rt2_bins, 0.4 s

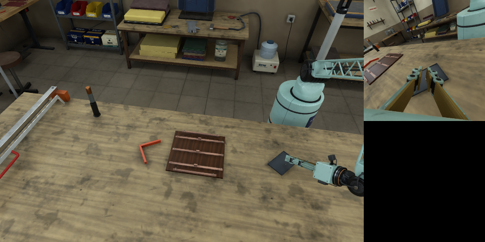R 213 -540 58, -87 16 -47, 40 79 -47, 14. Base. Camera 350 -1506 1120, -50 50 -70, 71 70 0

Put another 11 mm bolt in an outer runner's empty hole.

0 128 127 125 173 127 166 235 128 128 128
